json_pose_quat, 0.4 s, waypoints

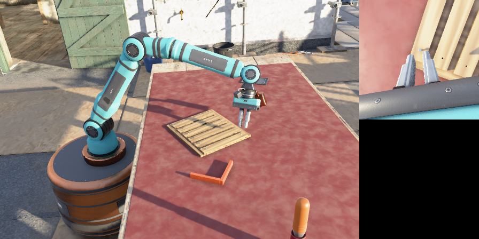R 835 -396 61, -21 -37 -91, -87 50 0, 15. Base. Camera 610 -1668 832, -4 87 -49, 100 0 -8
{"arm": {"position": [0.835, -0.396, 0.061], "rotation": [0.186, 0.489, -0.845, 0.111], "gripper": 0.015}, "base": [0.000, 0.000, 0.000]}

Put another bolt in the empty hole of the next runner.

{"arm": {"position": [0.859, -0.309, 0.064], "rotation": [0.176, 0.285, -0.941, 0.056]}}
